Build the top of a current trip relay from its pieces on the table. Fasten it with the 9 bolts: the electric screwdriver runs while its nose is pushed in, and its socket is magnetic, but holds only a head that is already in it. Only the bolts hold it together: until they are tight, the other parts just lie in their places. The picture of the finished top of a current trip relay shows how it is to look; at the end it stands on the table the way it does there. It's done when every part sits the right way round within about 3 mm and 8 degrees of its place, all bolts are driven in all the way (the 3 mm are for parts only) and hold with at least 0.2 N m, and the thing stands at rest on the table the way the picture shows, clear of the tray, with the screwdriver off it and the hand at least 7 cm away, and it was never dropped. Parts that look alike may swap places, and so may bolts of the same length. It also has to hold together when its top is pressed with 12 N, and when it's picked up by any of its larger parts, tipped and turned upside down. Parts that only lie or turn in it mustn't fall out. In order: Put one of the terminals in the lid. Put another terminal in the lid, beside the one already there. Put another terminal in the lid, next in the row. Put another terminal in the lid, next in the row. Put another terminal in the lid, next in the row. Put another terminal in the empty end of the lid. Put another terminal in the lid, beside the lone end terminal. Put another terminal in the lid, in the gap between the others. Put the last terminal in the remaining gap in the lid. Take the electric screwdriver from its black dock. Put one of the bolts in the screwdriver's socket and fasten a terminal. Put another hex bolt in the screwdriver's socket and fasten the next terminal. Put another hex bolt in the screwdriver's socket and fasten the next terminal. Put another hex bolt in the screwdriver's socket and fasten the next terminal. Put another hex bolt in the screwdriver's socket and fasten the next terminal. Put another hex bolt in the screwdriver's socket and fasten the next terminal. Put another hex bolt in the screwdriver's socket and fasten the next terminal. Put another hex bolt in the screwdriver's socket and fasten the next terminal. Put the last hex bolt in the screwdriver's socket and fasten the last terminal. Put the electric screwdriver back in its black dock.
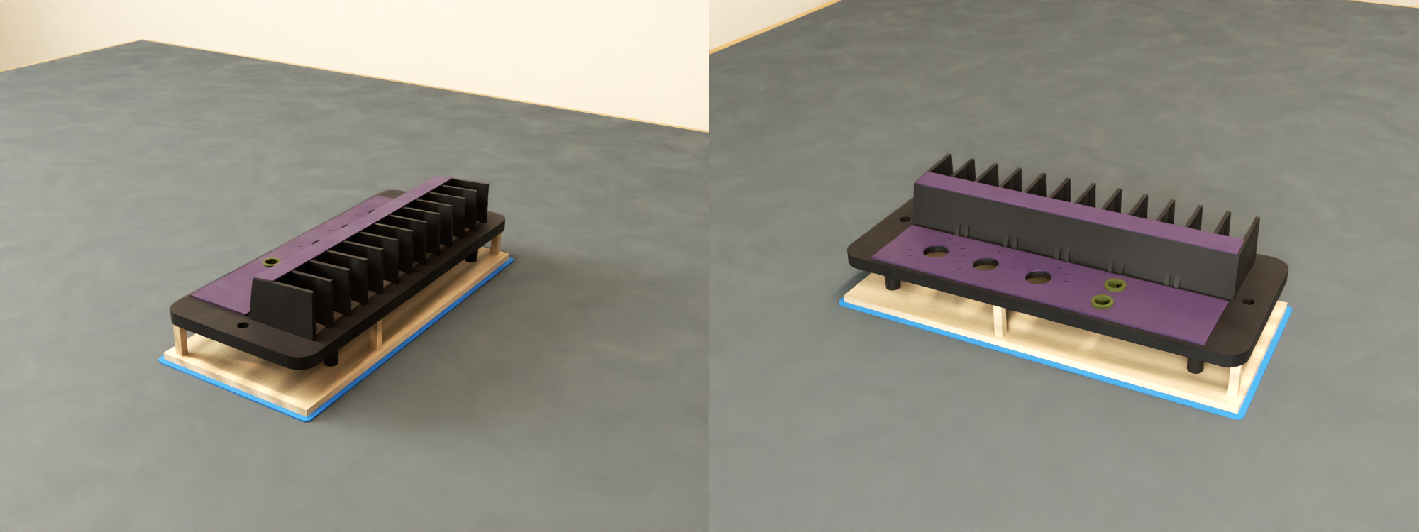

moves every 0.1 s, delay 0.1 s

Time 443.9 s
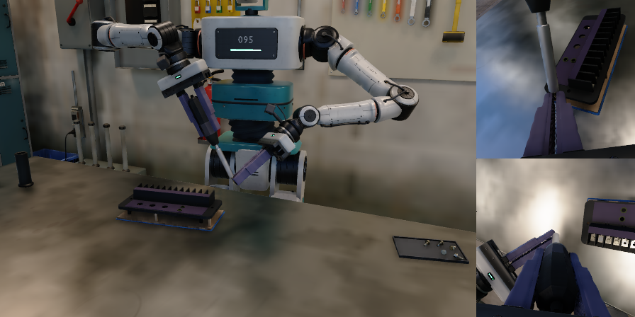C518 R484565512543590493412543519033e403506571 L499598509426559466472519594004e621552551

R499501500485467502500
R500500500487473502500
R500500501493486501500
hold
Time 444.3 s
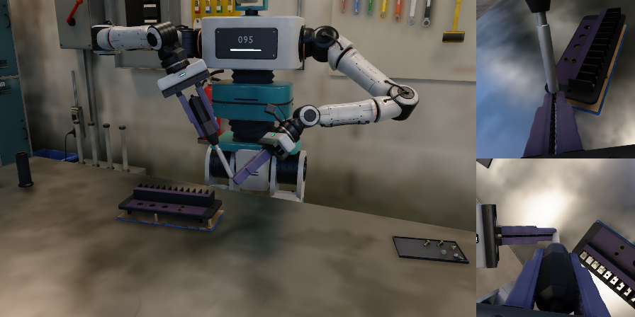C518 R483566512543590493413539471033e403508571 L499598509426559466472519594004e621552551

hold
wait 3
L500500500500500500515
L500500500500500500506
hold
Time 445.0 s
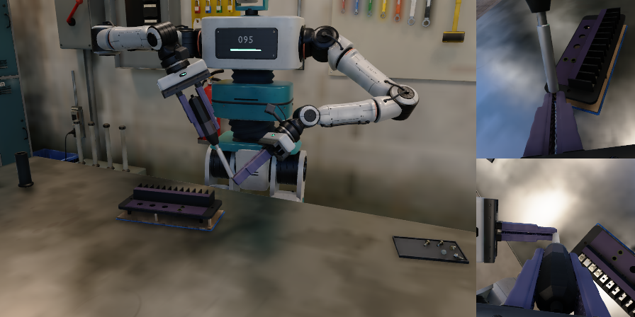C518 R483566512543590493413539470033e403508571 L499598509427559466472519594004e621552551

hold
hold
R500498500
hold
R499496500 L503499501
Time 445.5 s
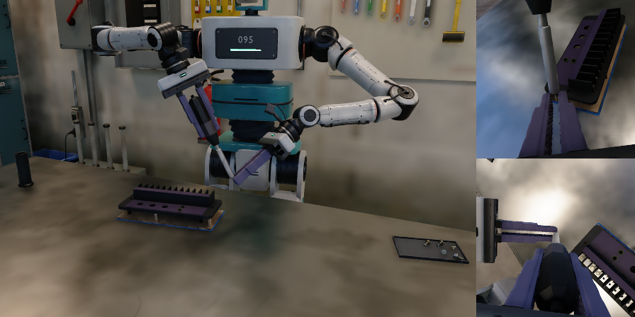C518 R484566512543590493413539470033e403508571 L499598509426559466472519594009e621552551

R498494500 L506496502
R494492501501502502500 L512494502503498501500
R489492504503505504500 L519494501507495501500e514483505
R485494507505510508500 L525497497513490501500
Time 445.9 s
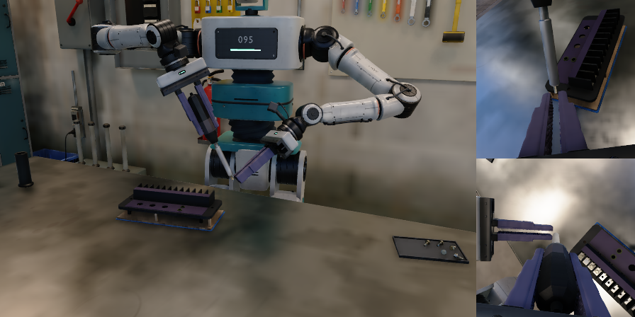C518 R482564512541591493411538473033e402506572 L503596509427559467470515594009e626548553

R480498510507515512500 L529500493519486502500
R478501512507518514500 L532504490523482503500
R477502514507520515500 L532506488525480502500
R477503514506520515500 L532507487525478502500
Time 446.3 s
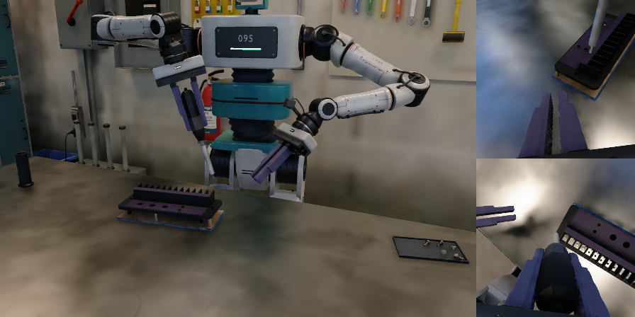C518 R473564517522597495402522499033e404498572 L516597506432567469448486584009e631541555

R479505512505518514500 L533506485524477502500
R485507509504513511500 L534507487523477501500
R491508506502508507500 L533506488522477501500
R495507503500504503500 L532506488521476500500
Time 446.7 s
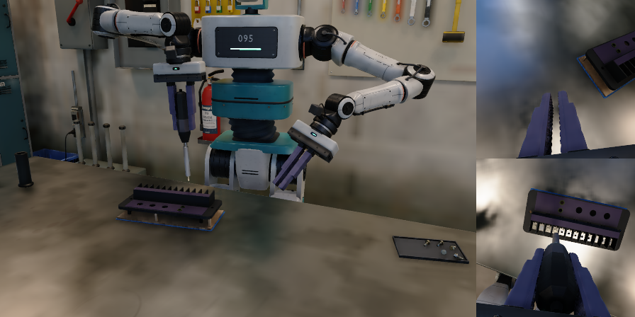C518 R465567522502600499403502523033e406495571 L531600500441576473424459550009e635536557

R499504501500501501500 L533506487521475500500
R500502501 L533506486520474500500
R501500500 L533505486519474499500
L532504486518473499500e501493497
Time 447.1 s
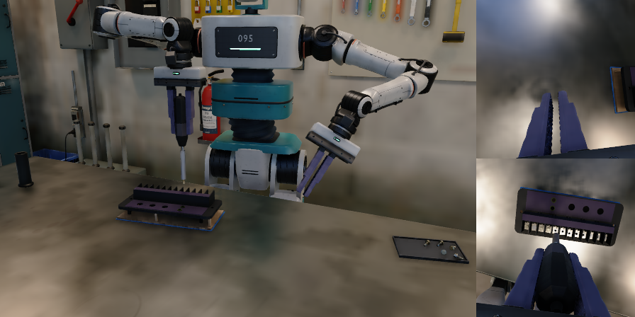C518 R464569522500600500403500526033e406496570 L546603494450584477414449502009e636534557

R500499500 L533505486518472499500
L534505487517472498500
L533505488516472498500
L533505487515471498500
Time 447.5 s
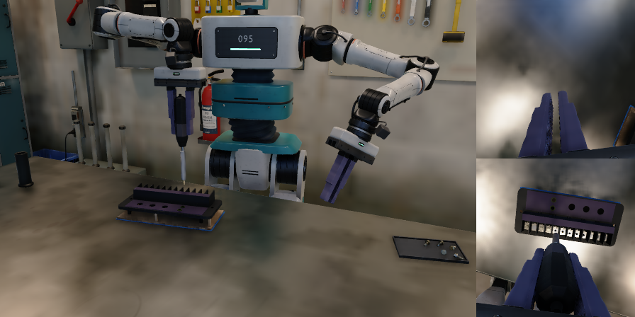C518 R464569522500600500403500525033e406496570 L561604488461590482423457453009e636532556

L533506486514471497500
L532505486514471496500
L533504487513470496500
L534504486511470496500
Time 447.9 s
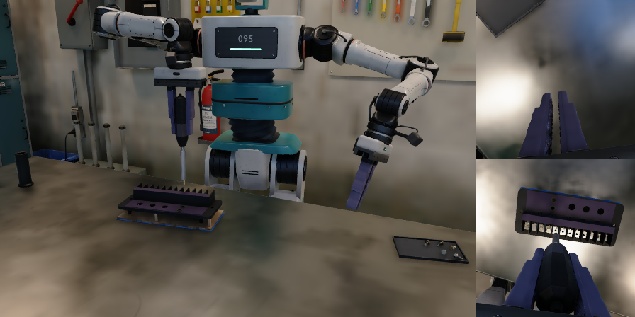C518 R464569522500600499403500525033e406496570 L576607482472595487452475416009e634533553

L534505486510470495500
L534505487510469495500
L533505488509468495500
L533505487508468494500
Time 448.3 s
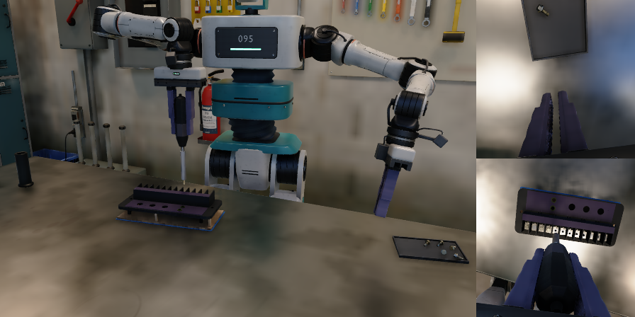C518 R464569522500600499403500525033e406496570 L591609476483598492497492400009e630534549

L532505487507469493500
L531505487506470493500
L530506487504472494500
L524509490503478495500
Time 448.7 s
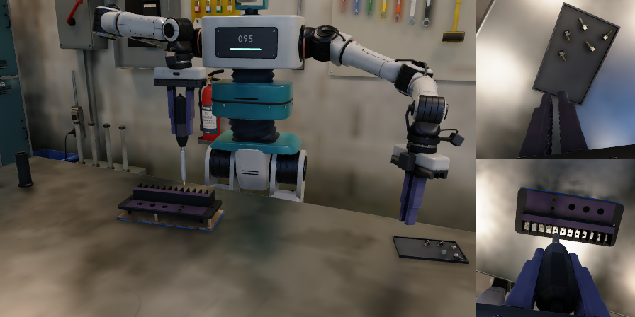C518 R464569522500600499403500525033e406496570 L605611470495600498543500410009e625535544

L516511494502484495500
L508510497501491497500
L504508499
L501506500
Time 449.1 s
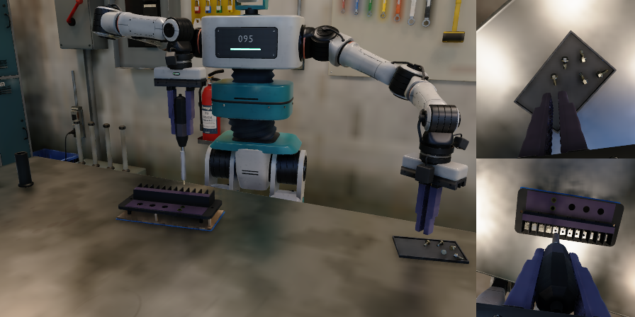C518 R464569522500600500403500525033e406496570 L611615468500600500561500421009e621537541

hold
hold
hold
hold
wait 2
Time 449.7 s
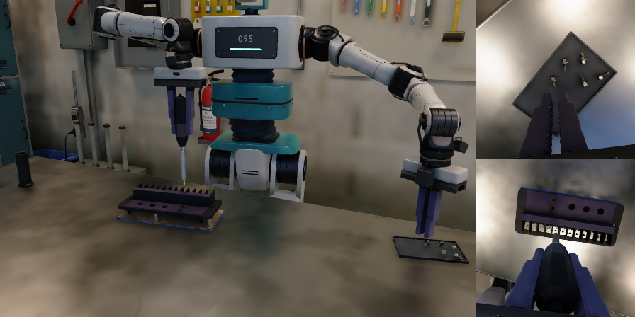C518 R464569522500600500403500525033e406496570 L611617468500600500560500420009e621537541

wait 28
R500500500 L501501501
R500504500 L502503502500499500500
R500508500 L503506502
R500511500 L503509503
R500513500 L503512503
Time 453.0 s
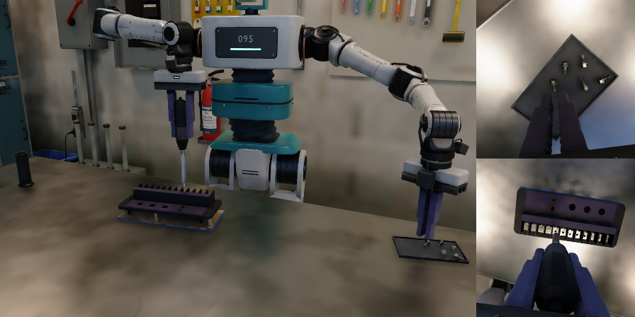C518 R464573522500600500403500525033e406498570 L612619469500600500561500421009e621538542

R500513500 L502512502
R501511500e501502499 L500510500
R500508500 L500508500
R501504500 L501506500
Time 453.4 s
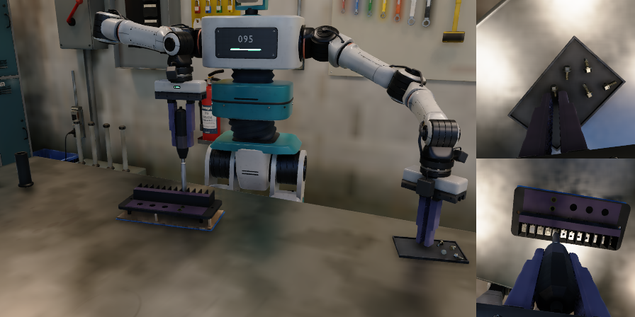C518 R464578522500600500403500525033e406499570 L613624469500600500561500421009e620540542

R500503500 L500503500
R500502500
R500502500 L500501500
R500501501 L500501500500500500491
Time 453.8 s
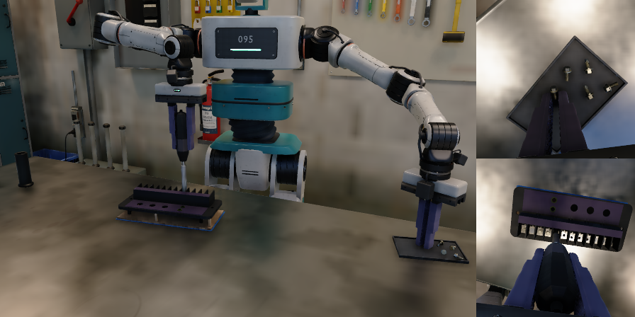C518 R464580522500600500403500525033e406500569 L613625469500600500561500421009e620540542

hold
R499499500
R499499498
hold
